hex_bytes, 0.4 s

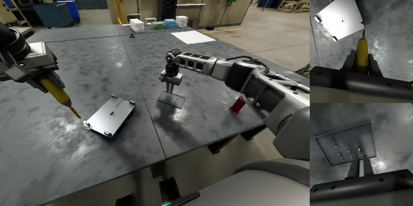R 89 430 503, 0 100 0, -88 0 47, 11. L -315 206 264, -14 95 27, -88 0 -48, 34. Base. Head -18 47. Camera 461, 0 73 68, 100 0 0

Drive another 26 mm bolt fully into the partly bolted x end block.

8567F189480C81683CE5582080283D800800800FFF800800800800800
